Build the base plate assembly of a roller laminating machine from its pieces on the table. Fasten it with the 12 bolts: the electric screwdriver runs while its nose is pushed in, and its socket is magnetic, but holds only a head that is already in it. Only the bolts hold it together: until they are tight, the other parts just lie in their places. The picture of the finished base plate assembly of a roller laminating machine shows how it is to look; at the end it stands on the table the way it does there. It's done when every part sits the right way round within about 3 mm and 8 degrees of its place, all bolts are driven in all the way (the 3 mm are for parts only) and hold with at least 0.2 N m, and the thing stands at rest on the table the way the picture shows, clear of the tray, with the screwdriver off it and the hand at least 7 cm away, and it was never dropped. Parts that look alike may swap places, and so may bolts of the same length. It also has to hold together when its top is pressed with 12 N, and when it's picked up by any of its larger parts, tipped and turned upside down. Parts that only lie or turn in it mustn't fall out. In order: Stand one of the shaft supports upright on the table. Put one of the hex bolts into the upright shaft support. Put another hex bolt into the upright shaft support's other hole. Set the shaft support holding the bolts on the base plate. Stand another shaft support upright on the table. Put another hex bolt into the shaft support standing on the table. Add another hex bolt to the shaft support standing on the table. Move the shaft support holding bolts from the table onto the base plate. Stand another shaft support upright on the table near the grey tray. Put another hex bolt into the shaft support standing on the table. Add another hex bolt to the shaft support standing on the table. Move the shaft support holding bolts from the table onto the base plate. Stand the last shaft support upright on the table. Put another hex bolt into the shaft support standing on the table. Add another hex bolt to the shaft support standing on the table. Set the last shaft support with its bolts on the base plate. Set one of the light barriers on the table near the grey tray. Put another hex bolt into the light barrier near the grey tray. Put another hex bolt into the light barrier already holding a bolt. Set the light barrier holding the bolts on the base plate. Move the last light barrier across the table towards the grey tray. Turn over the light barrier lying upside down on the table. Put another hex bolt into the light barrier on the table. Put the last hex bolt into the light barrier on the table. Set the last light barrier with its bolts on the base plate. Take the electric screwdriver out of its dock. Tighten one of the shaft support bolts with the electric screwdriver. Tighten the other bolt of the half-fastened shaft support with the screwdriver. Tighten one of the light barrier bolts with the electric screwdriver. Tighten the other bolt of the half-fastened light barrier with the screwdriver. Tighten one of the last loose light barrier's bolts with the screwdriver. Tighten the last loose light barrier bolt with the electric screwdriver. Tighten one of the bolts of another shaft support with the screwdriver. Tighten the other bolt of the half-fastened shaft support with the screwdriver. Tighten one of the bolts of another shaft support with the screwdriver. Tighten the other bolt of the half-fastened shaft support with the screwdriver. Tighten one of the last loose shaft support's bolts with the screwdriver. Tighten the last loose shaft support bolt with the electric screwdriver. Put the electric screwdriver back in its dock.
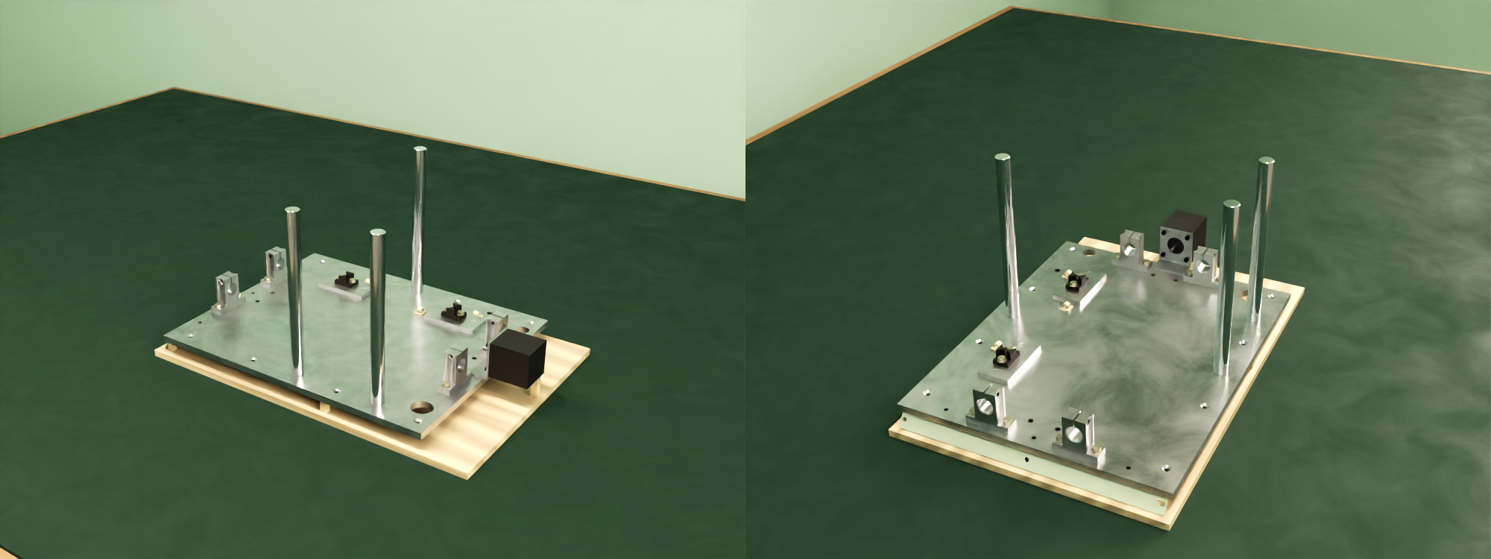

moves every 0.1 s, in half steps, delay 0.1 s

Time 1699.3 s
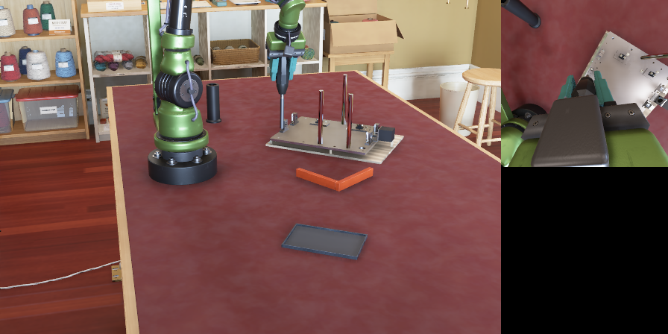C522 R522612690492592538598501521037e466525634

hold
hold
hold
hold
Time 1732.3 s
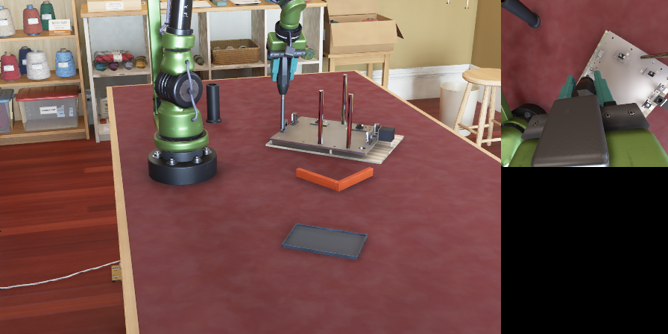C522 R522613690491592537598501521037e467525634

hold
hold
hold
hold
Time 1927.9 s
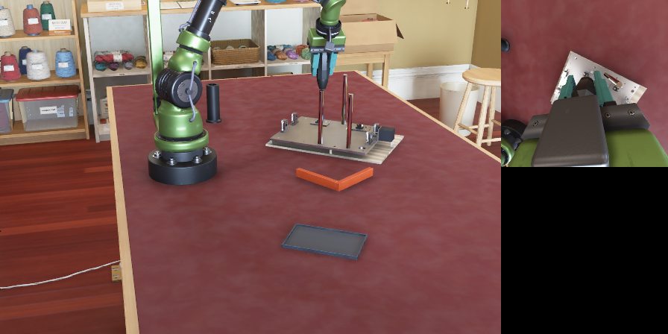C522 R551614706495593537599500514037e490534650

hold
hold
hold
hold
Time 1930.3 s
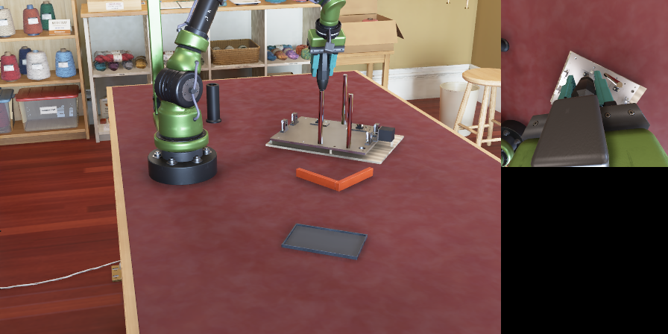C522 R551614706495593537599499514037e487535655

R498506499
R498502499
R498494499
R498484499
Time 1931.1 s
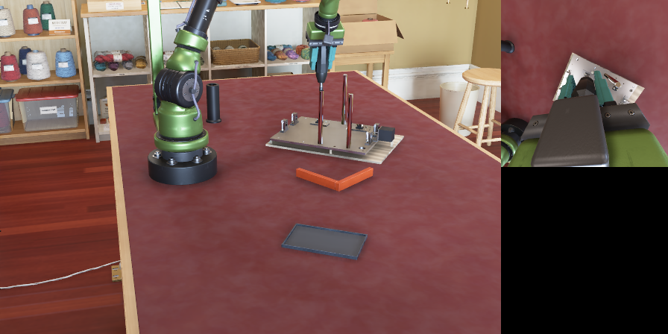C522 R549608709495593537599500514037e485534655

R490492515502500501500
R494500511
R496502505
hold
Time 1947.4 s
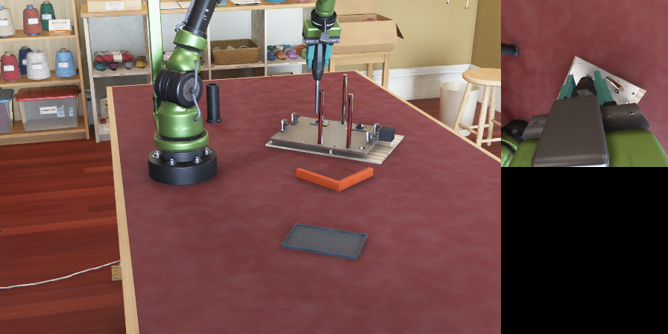C522 R548609710494592538599500514037e485534655

R502506491
R501506493
R502504494
R501502496
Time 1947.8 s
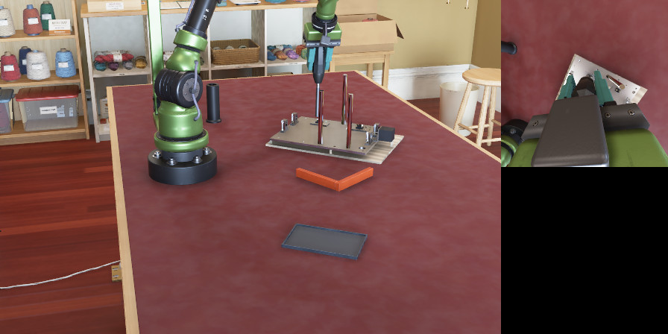C522 R549610708494592538599500514037e485534655

R498502499
R500502500
R500502500
R500502500
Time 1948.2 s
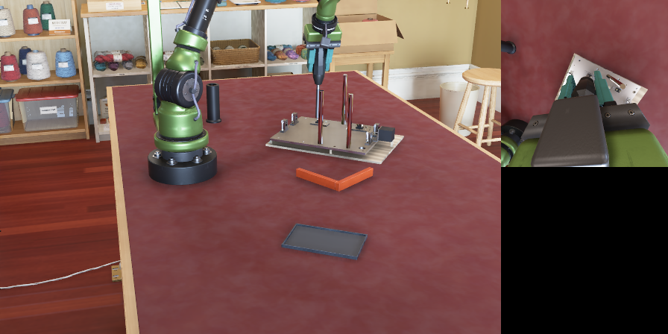C522 R549611708494592538599500514037e485534655

hold
R501500498
R501500498
hold
R499500502
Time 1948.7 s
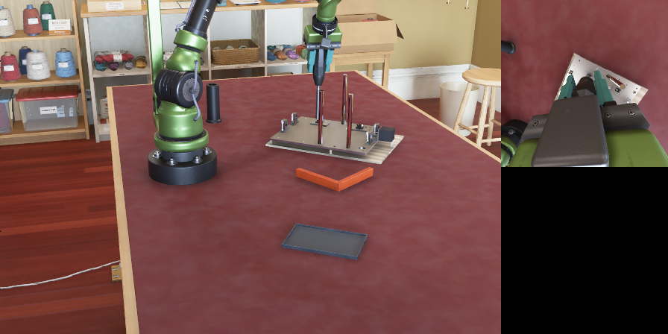C522 R549612708494592538599500514037e485534655

hold
hold
R498498499
hold
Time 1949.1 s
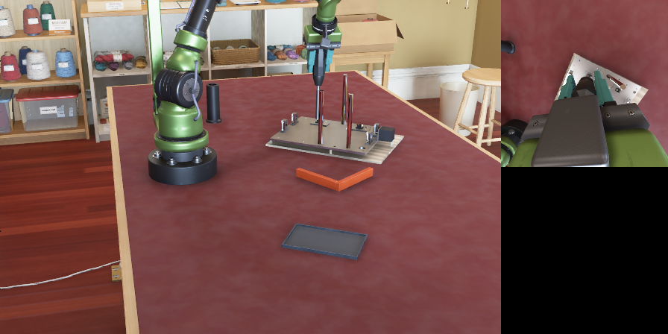C522 R549612708494593537599500514037e485534655

hold
hold
R500498500499500502500
hold
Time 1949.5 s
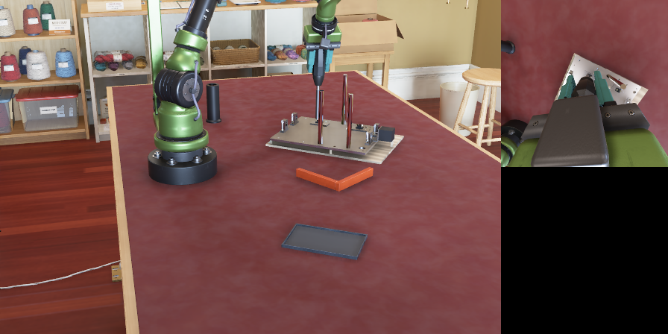C522 R549612708494593537599500514037e485534655

hold
R501500498
hold
R500502500
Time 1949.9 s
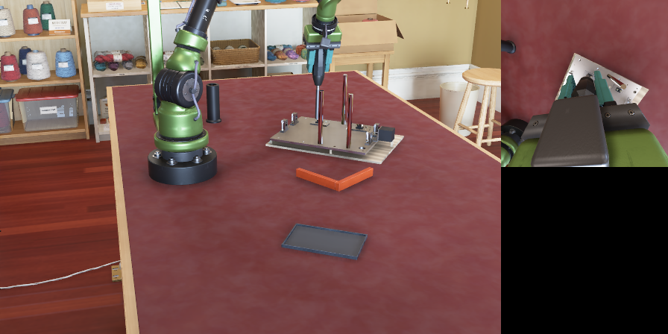C522 R549612708494593537599501514037e485534655

R500502500
hold
hold
hold
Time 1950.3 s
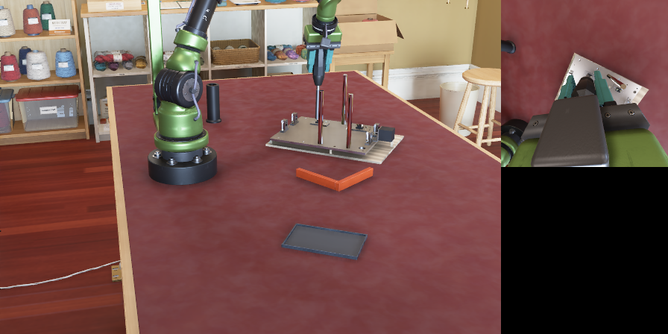C522 R549612708494593537599501514037e485534655

hold
hold
hold
hold
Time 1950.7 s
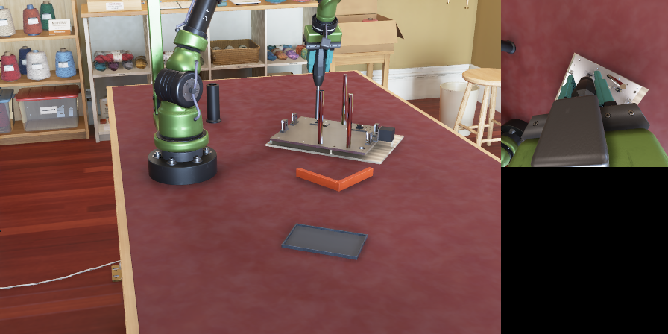C522 R549612708494593537599501514037e485534655

hold
hold
hold
hold
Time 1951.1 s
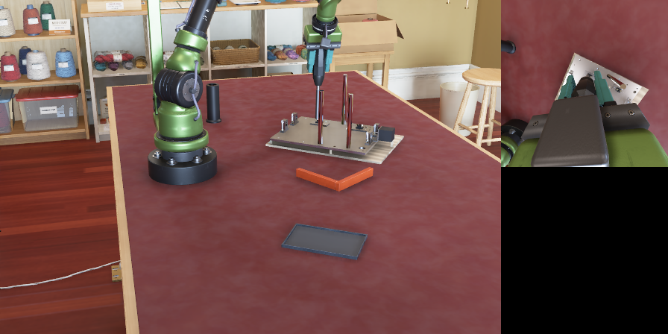C522 R549612708494593537599501514037e485534655

hold
hold
hold
hold
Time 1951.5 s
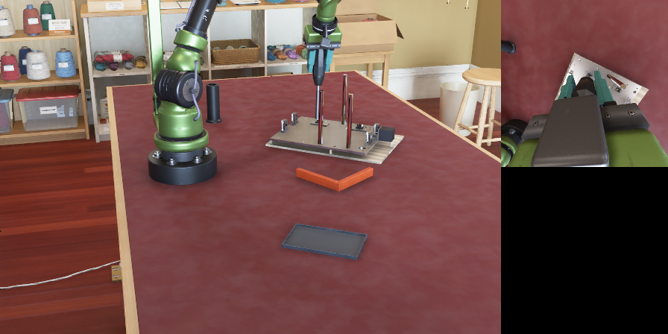C522 R549612708494593537599501514037e485534655

hold
hold
hold
hold
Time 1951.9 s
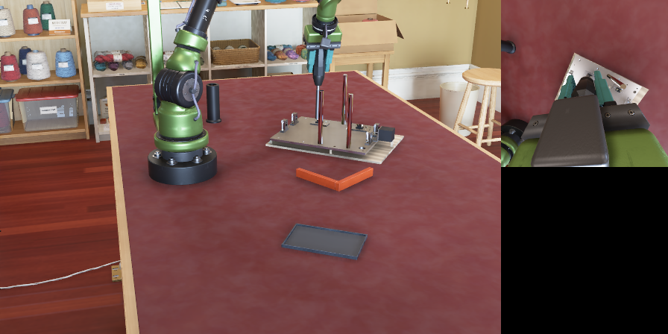C522 R549612708494593537599501514037e485534655

hold
hold
hold
hold
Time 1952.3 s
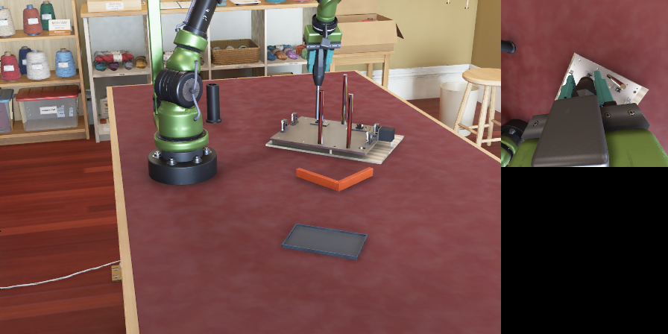C522 R549612708494593537599501514037e485534655

hold
hold
hold
hold
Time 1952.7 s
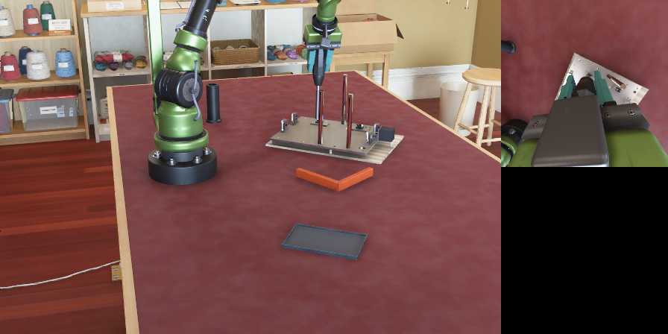C522 R549612708494593537599501514037e485534655

hold
hold
hold
hold
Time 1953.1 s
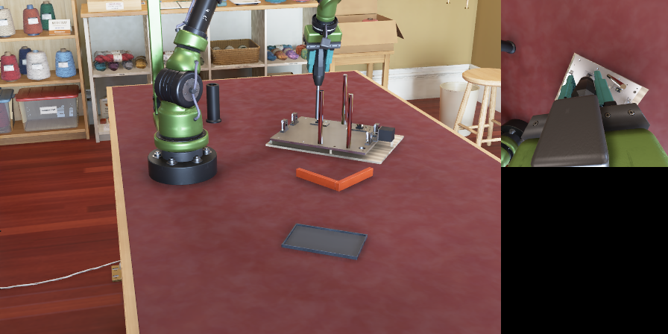C522 R549612708494593537599501514037e485534655

hold
hold
hold
hold
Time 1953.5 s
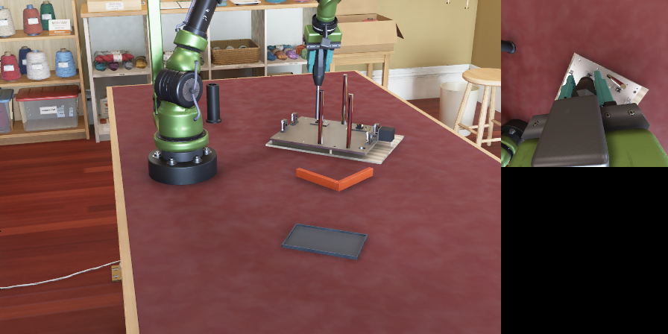C522 R549612708494593537599501514037e485534655

hold
hold
hold
hold
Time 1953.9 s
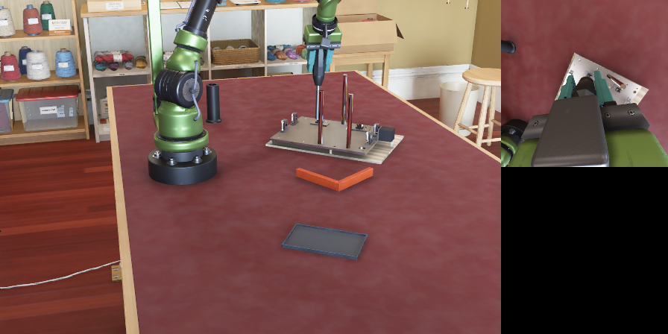C522 R549612708494593537599501514037e485534655

hold
hold
hold
hold
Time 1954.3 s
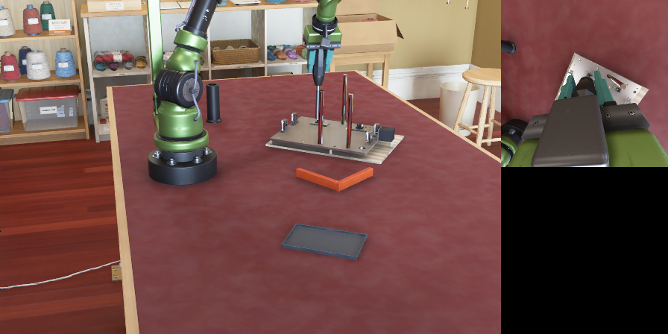C522 R549612708494593537599501514037e485534655

hold
hold
hold
hold
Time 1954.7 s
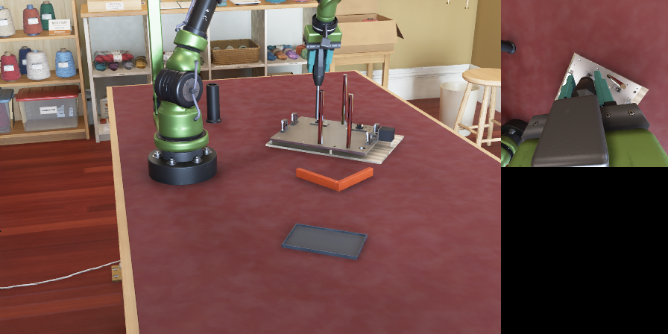C522 R549612708494593537599501514037e485534655

hold
hold
hold
hold
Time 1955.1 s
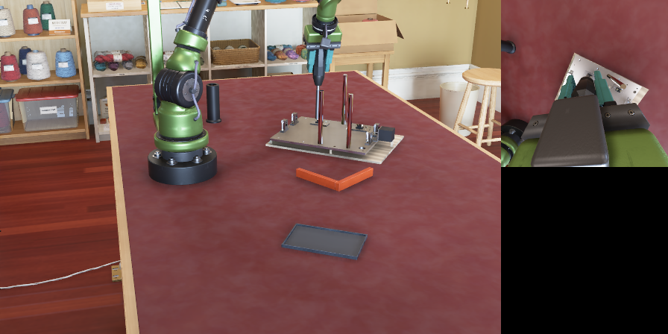C522 R549612708494593537599501514037e485534655

hold
hold
hold
hold
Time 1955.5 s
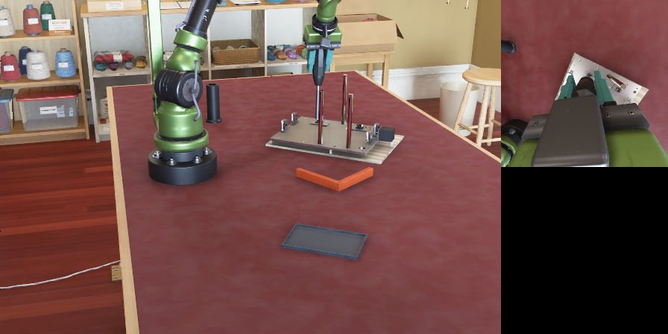C522 R549612708494593537599501514037e485534655

hold
hold
hold
hold
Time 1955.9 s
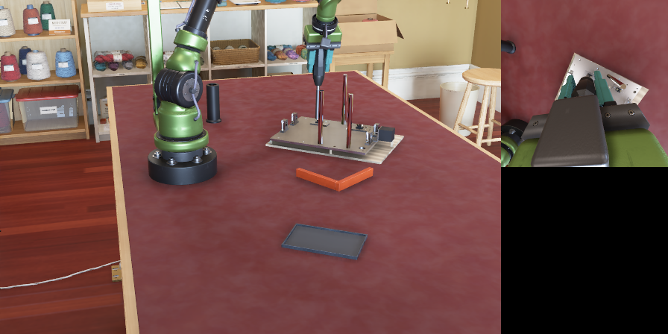C522 R549612708494593537599501514037e485534655

hold
hold
hold
hold
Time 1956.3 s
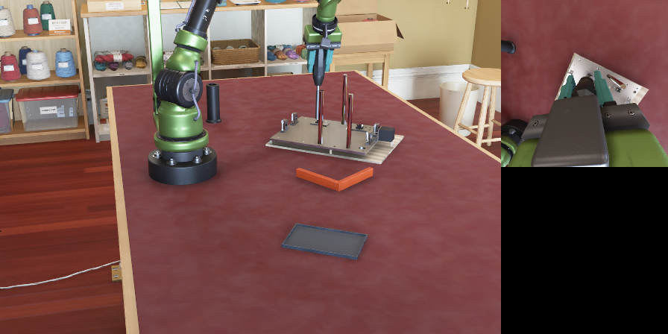C522 R549612708494593537599501514037e485534655

hold
hold
hold
hold
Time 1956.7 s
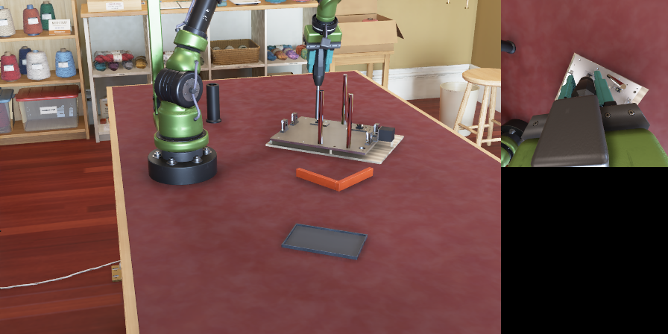C522 R549612708494593537599501514037e485534655

hold
hold
hold
hold
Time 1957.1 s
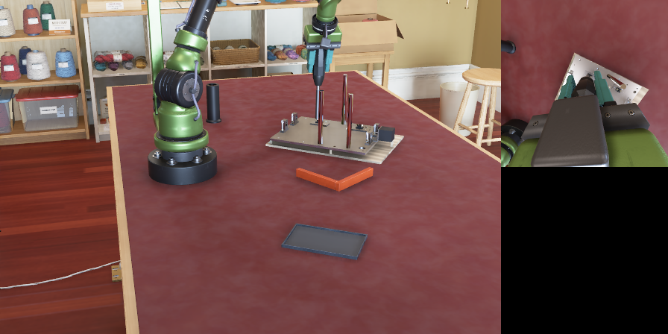C522 R549612708494593537599501514037e485534655

hold
hold
hold
hold
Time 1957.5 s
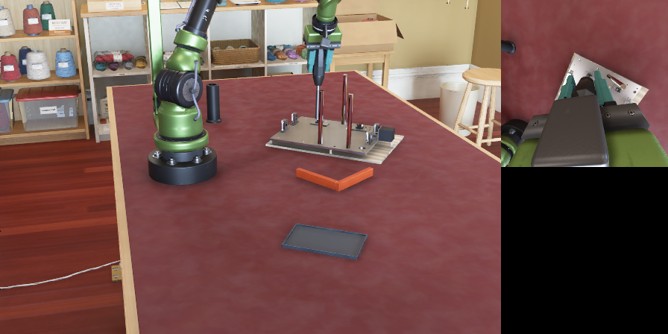C522 R549612708494593537599501514037e485534655

hold
hold
hold
hold
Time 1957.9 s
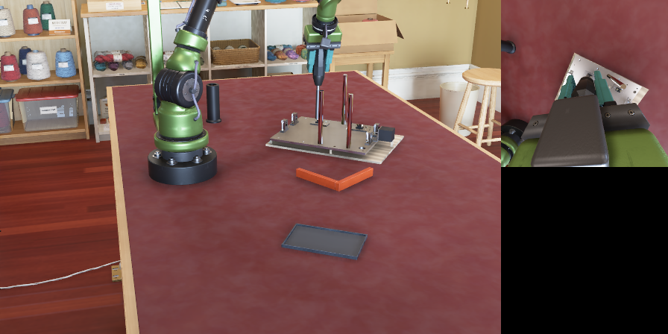C522 R549612708494593537599501514037e485534655

hold
hold
hold
hold
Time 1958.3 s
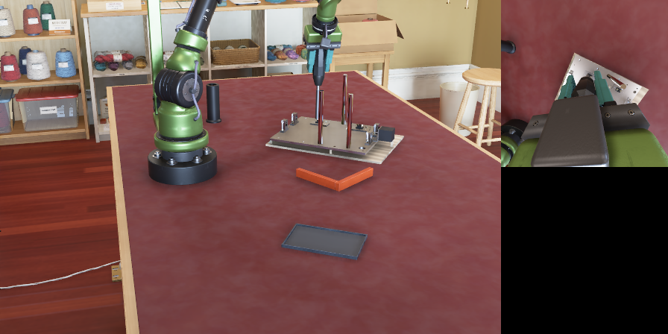C522 R549612708494593537599501514037e485534655

hold
hold
hold
hold
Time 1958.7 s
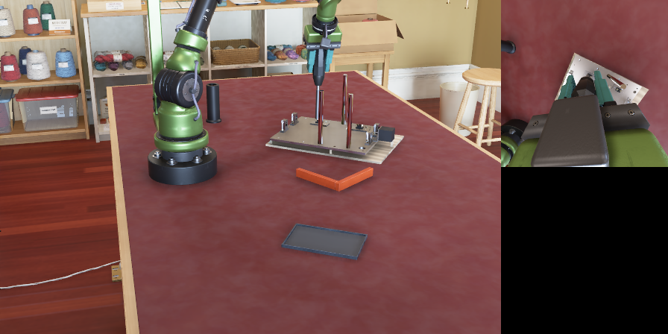C522 R549612708494593537599501514037e485534655

hold
hold
hold
hold
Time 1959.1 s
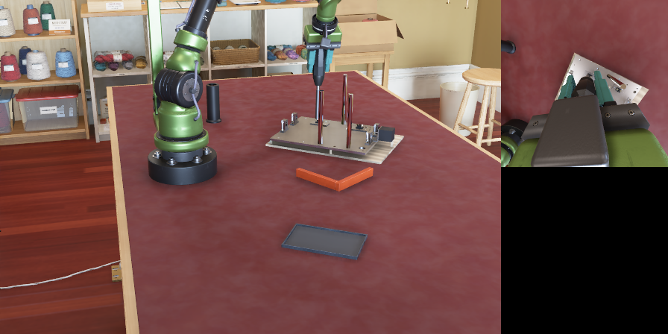C522 R549612708494593537599501514037e485534655

hold
hold
hold
hold
hold
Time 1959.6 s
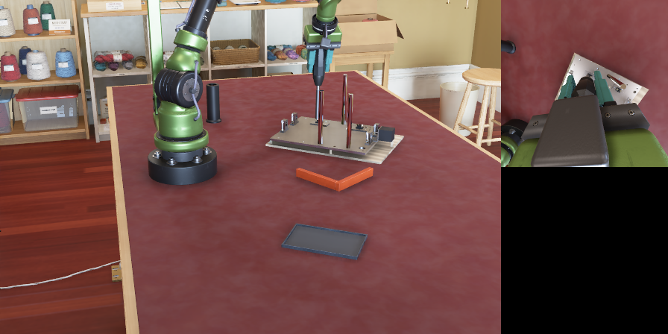C522 R549612708494593537599501514037e485534655

hold
hold
hold
hold
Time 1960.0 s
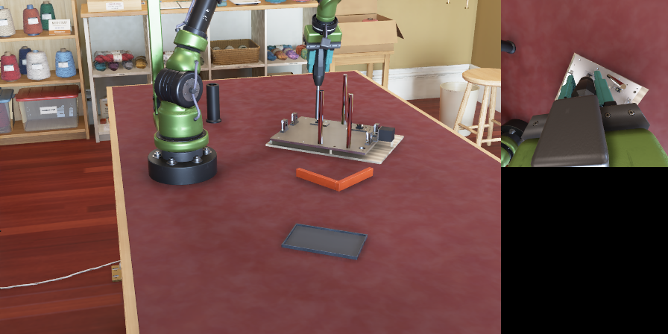C522 R549612708494593537599501514037e485534655

hold
R500504500
R500506500
R500508500
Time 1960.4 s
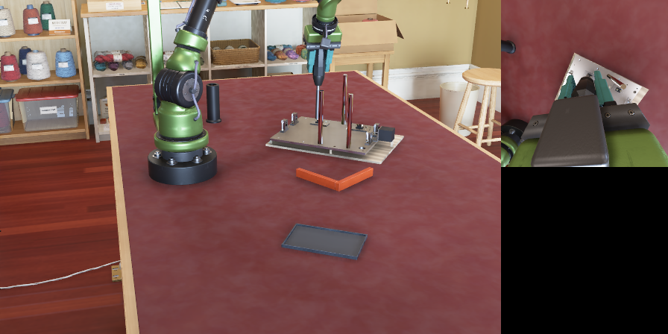C522 R549612708494593537599501514037e485534655

hold
R500506500
hold
R498506499
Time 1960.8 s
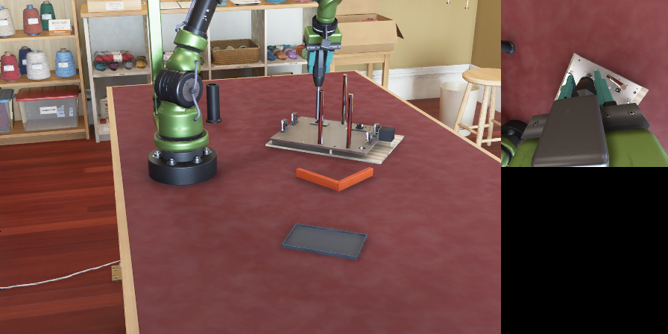C522 R549612708494592538599500514037e485534655

hold
R498506499
R498508499
hold
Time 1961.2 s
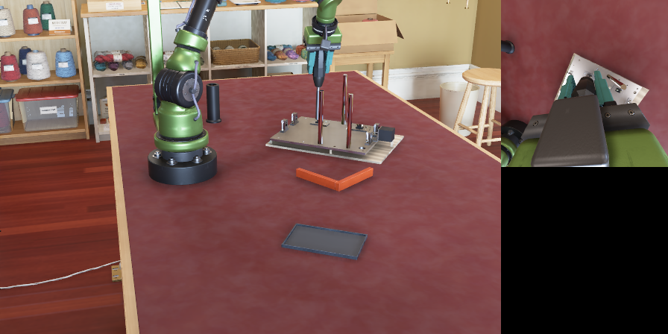C522 R549613708494592538599500514037e485534655

hold
hold
R498508499
hold
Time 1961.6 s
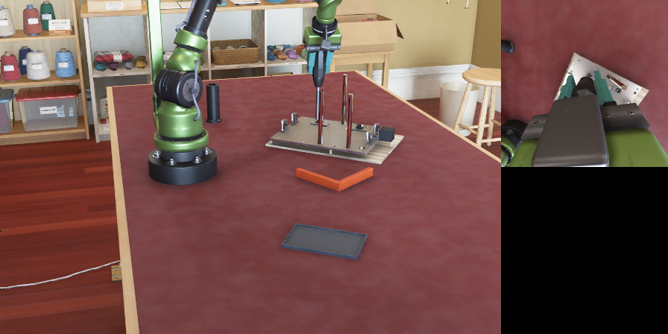C522 R549613708494592538599500515037e486534655

R500508500
hold
R500506500
hold
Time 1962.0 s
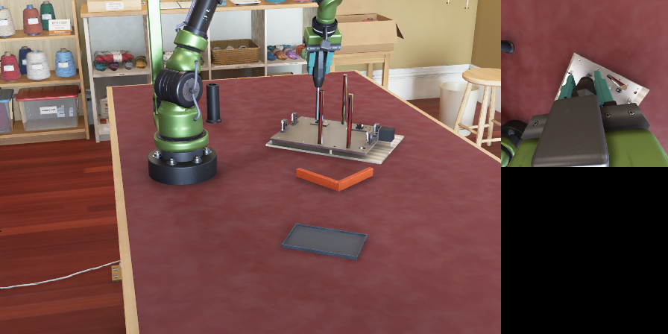C522 R549613708494592538599501514037e486534655

hold
hold
R500508500
hold
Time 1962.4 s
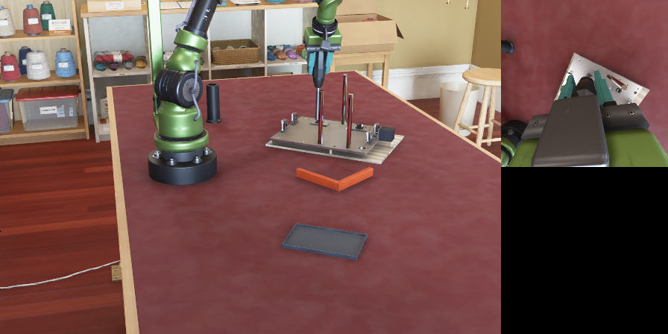C522 R549613708494593537599501514037e486534655

hold
hold
R498508499
hold
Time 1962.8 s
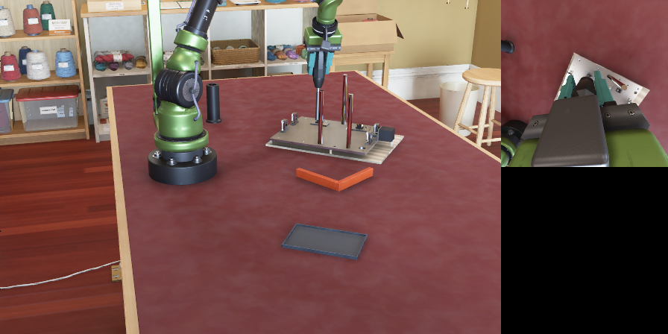C522 R549613708494593538599500514037e486534655

hold
R500506500
hold
hold
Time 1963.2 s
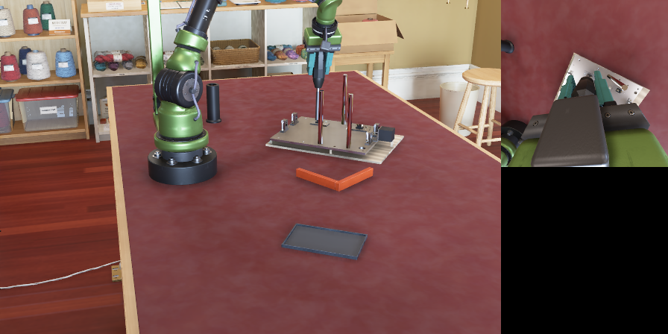C522 R549613708494593537599500514037e486534655

R500508500
hold
hold
hold
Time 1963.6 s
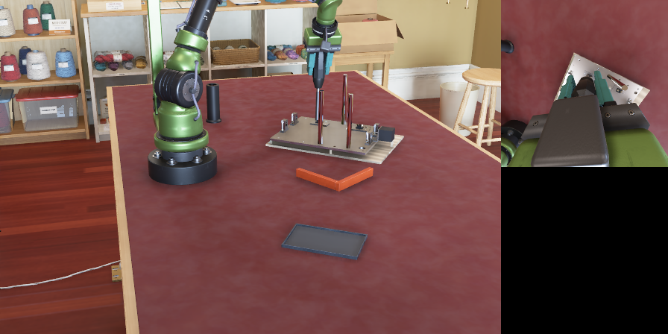C522 R549614708494593537599501515037e486534655

hold
R500508500
hold
hold
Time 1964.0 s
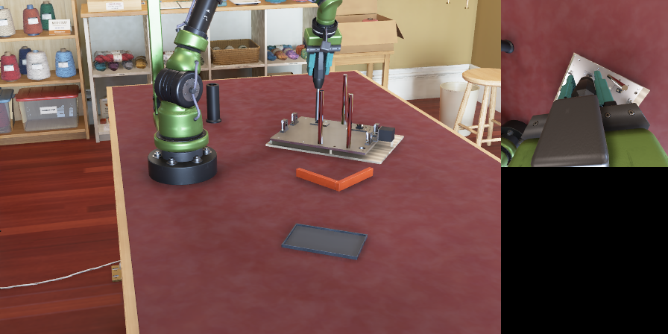C522 R549614708494593537599501515037e486534655

hold
hold
hold
R500508500
